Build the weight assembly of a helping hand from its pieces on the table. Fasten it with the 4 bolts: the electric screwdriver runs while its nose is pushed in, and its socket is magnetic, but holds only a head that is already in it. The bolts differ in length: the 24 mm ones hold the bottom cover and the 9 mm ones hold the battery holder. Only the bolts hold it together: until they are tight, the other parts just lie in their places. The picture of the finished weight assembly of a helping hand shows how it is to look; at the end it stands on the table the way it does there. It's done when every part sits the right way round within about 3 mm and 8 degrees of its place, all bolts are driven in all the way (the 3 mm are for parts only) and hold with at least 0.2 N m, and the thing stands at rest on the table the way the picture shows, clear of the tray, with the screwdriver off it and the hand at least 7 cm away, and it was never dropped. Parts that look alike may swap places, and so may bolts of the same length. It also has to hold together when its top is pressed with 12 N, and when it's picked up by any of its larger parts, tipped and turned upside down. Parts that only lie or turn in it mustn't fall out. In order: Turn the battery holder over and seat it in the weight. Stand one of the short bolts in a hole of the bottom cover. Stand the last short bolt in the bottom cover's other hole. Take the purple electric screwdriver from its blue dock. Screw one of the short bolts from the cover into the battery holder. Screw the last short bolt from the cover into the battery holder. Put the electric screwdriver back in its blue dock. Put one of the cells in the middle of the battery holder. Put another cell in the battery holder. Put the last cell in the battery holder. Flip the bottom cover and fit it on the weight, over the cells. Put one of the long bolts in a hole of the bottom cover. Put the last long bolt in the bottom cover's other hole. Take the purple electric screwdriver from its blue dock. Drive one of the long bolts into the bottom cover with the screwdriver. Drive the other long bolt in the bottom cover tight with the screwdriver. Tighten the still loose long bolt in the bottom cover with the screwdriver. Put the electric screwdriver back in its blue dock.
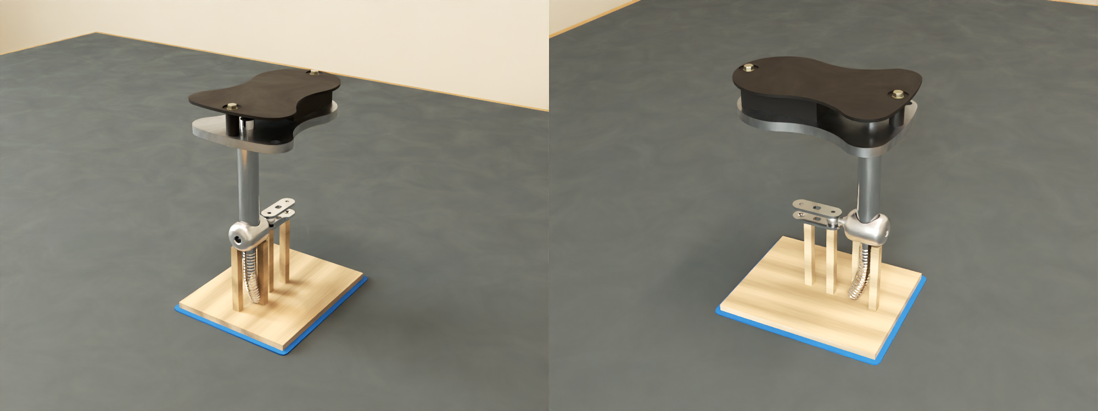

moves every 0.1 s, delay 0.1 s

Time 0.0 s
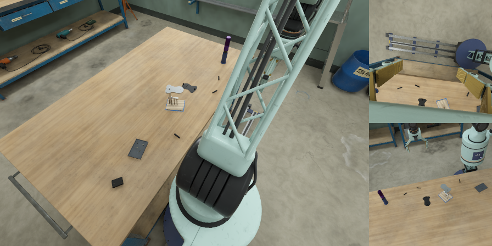C554 R600645425499600500446500416176e563465366

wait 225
R500502500
R500507500e500507500
R500516500e500516499
R500523500e499524499
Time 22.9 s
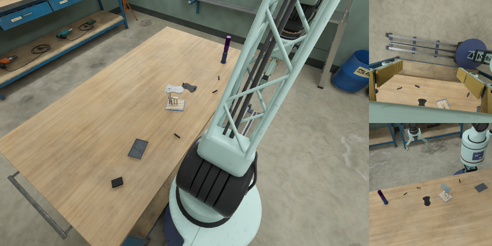C554 R600645425499600500446500416176e563464366

R500525500e499526499
R500522500e499523499
R500516500e499517499
R500508500
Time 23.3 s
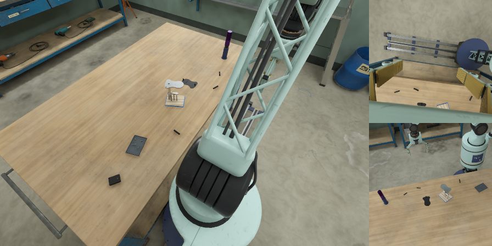C554 R600645425499600500446500416176e563465366

hold
R500500500
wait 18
R499500499
R493497495498498500500
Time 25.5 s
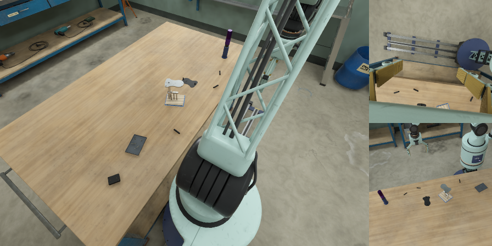C554 R600645425499600500446500416176e563465366

R484493491496496501500
R473491485494494501500
R465491481492493501500
R458494477491492500500
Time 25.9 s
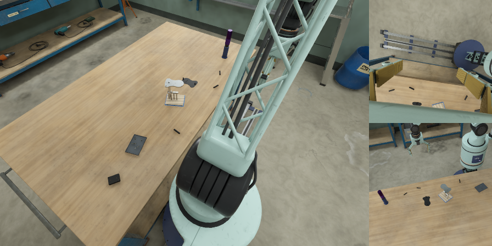C554 R594643421499600496450496413176e559463365

R456498475490492500500
R455502474489492499500
R455503476490492499500
R454504475490492498500
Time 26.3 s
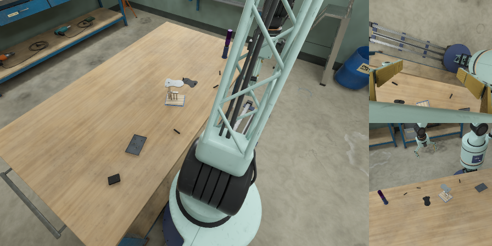C554 R576642411502599484460486409176e548460365

R455506473491492497500
R454507474491492496500
R454507475492493495500
R454506475493493495500
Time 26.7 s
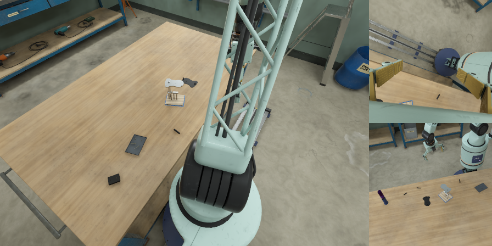C554 R557644401510596473470477407176e534459369

R455506474494493495500
R456507473494493495500
R457508474495494495500
R459508475496494495500
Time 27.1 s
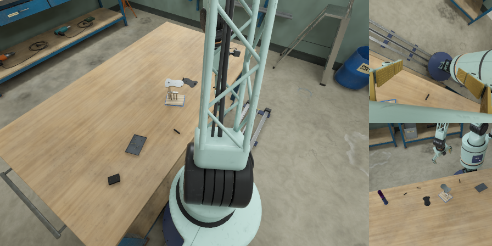C554 R540646392521592468477473406176e517460372

R460507476497494495500
R461508476497494495500
R463509476497495495500
R464509476498495496500
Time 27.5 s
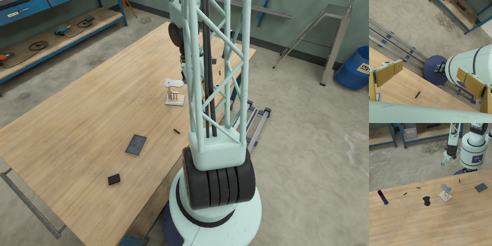C554 R523649381534588468484472405176e497462375

R464509478498495496500
R464508479499496496500
R464509480499496496500
R465509479499496496500
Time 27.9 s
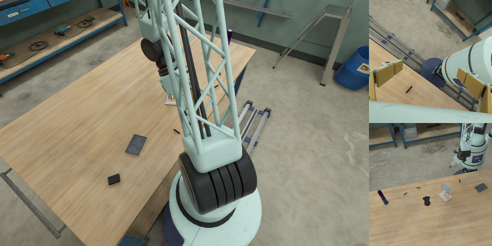C554 R507653371546584470490472405176e476467375

R465509479499496496500
R464509480500496496500
R464509479500496497500
R463509479500495497500
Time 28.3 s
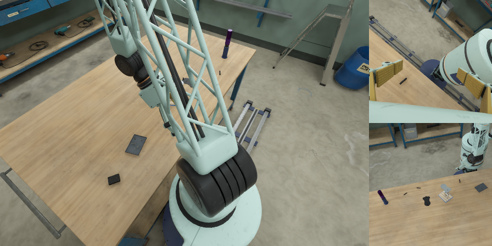C554 R492656362555580475495473404176e453472371

R463509480501495497500
R462510480501496496500
R461510479501496496500
R461511479501496496500
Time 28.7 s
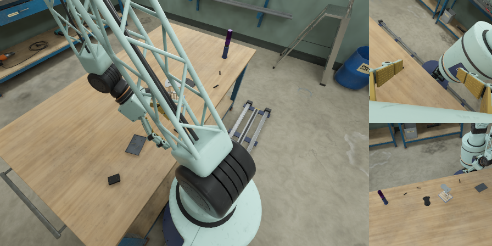C554 R477660354563576482501476403176e431479361

R460511478502495496500
R460512479502495497500
R459513476502495496500
R458514476503495496500
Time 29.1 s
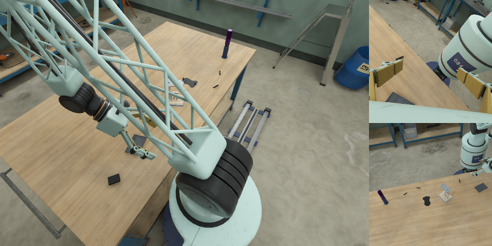C554 R460664345570571491508480402176e410487347

R456515475504494496500
R457514476504494497500
R457515476504494497500
R457516476504494497500
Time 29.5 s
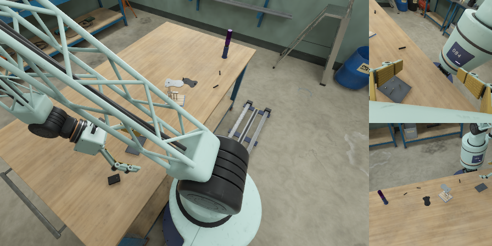C554 R443669335575566503516486402176e392497328

R457517475504494497500
R458517475504494497500
R458519475505494498500
R458521477505494498500
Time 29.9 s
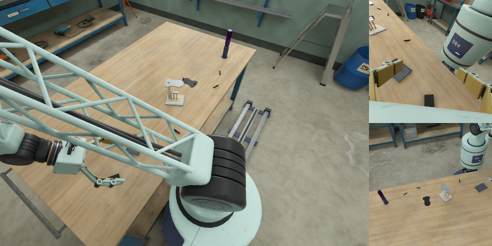C554 R425676325578561515525491404176e378508308

R461523479505494498500
R466524481505494498500
R474522484504495499500
R480519488503496500500
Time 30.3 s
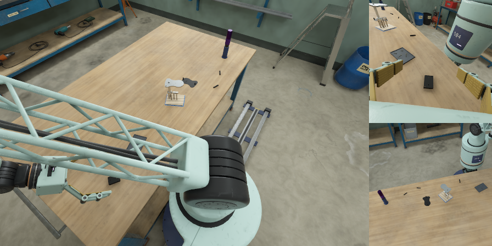C554 R409684316579556526533498406176e368522292

R489512493
R496505497500499501500
hold
hold
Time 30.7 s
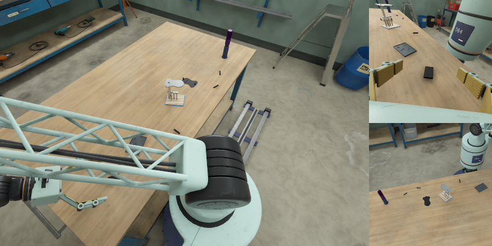C554 R404689312578554531537500407176e365529285

hold
hold
hold
hold
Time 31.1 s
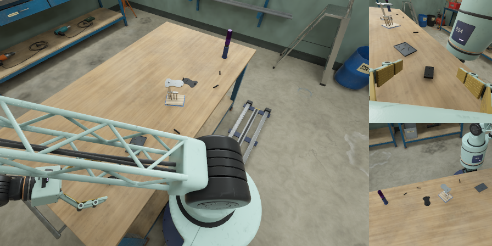C554 R404689312578555531537500407176e365529285

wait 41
R501502501
R503505502500500500460
R504507502500500500460
R504508502500500500460
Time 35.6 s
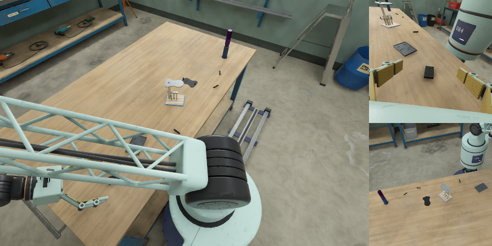C554 R404691313578555531537500407176e365529286

R504510502500499500460
R504511502500499500460
R503510501500500501460
R501509501500500501460
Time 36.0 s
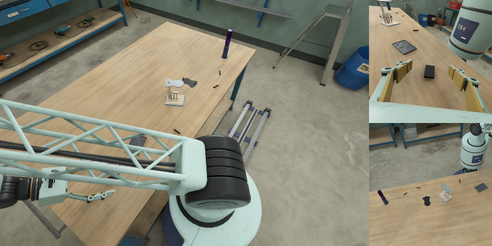C554 R406694314578554532538500407126e363533286

R500508500500500501460
R499506499500500500460
R500502500500500500469
R500501500
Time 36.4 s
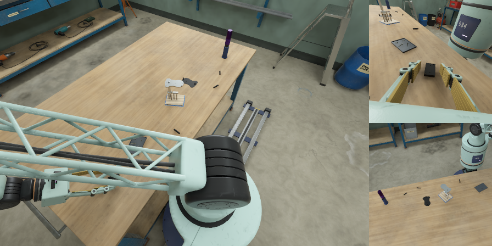C554 R406698314578554531537500407061e362536286

hold
hold
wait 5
R500500500500500500472
hold
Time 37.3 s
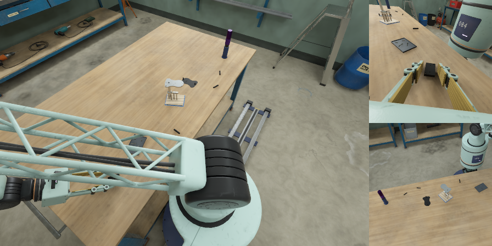C554 R406698314578555531537500407052e362536286

hold
hold
hold
hold
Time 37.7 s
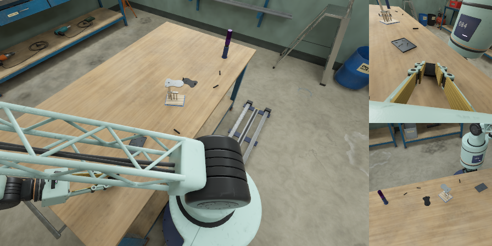C554 R406698314578555531537500407036e362536286

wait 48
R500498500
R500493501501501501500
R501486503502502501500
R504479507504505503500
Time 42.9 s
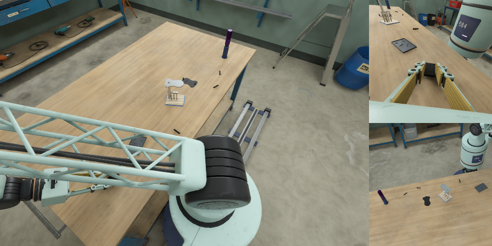C554 R406697314578555531537500407036e362535286

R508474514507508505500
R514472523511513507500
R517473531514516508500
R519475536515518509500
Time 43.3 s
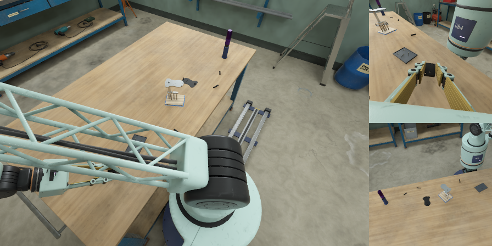C554 R409687319576558528526513404036e368523294

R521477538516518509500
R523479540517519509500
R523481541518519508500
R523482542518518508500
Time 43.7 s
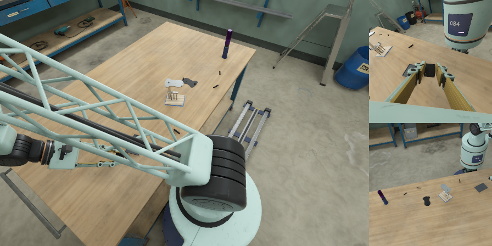C554 R418677335574564520495535407036e379508312

R523482542517518508500
R524482543517519507500
R523483543518519507500
R522484543518519506500
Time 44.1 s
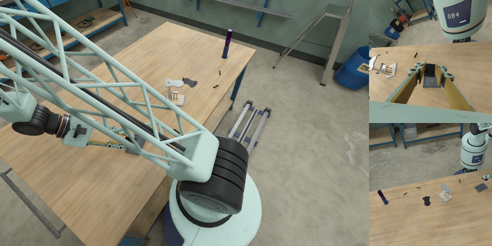C554 R428669352571569515465553423036e393497331

R522485543518519506500
R522485543518519506500
R523485543518519505500
R524486544518519505500
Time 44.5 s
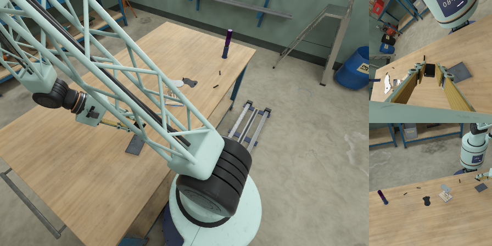C554 R438663370568573511439564452036e408488345

R525489545517520505500
R525489544517520505500
R524489544518520505500
R524488544518520504500
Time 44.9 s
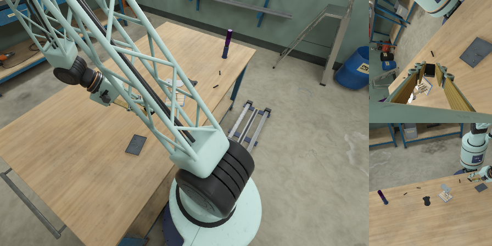C554 R449657388564576507425565488036e424482358

R524489545518520504500
R523489545517520503500
R523490545517520503500
R523491545517520503500
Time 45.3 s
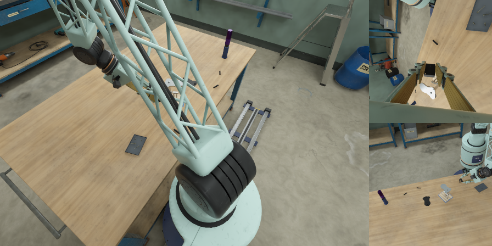C554 R459652406561579505423558527036e438478367

R524492545517521503500
R524492545518521503500
R525492546517521503500
R525492547517520502500
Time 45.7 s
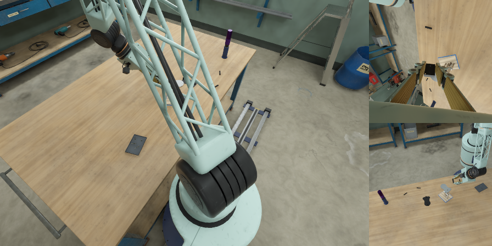C554 R469649424558581504435544562036e451476375

R526493548517520502500
R525495547517521502500
R524497546517521502500
R522500543517520501500
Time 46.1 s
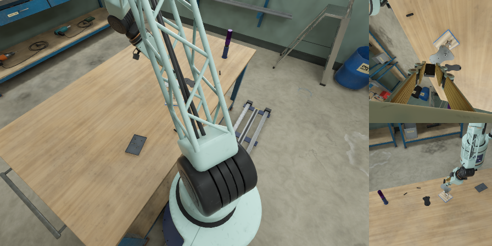C554 R479646443556583504458525587036e462477383

R520501540516518501500
R516503533513514501500
R512503524510510501500
R506503513506505500500
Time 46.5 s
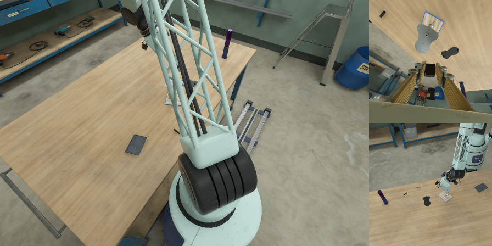C554 R488646459554584504483506598036e469481391

R502501504
hold
hold
hold
